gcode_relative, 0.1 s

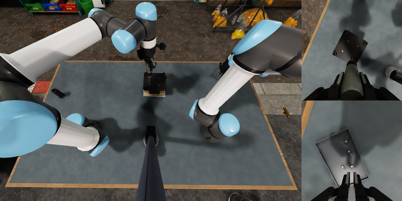R 533 -584 51, -1 1 -100, -90 -44 0, 8. L 371 15 315, 1 -2 -100, -88 -47 0, 36. Camera -99 1 842, 43 0 -90, 1 -100 0

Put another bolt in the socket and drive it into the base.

T1 G91 G1 X0.0 Y0.0 Z0.0 A-0.2 B0.1 C0.1 S9.0
T2 G91 G1 X0.0 Y0.0 Z0.0 A0.0 B0.0 C0.0 S26.6
